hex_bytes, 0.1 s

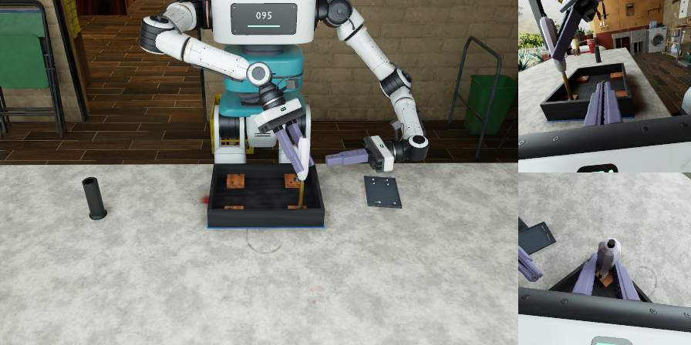R 116 617 960, 44 76 -48, -74 0 -68, 28. L 207 680 1083, -99 10 -11, -11 0 99, 2. Base. Camera 781, 0 56 83, 100 0 0

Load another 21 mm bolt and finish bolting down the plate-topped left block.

800800800800800800FFA800800800800800800FF5800800800
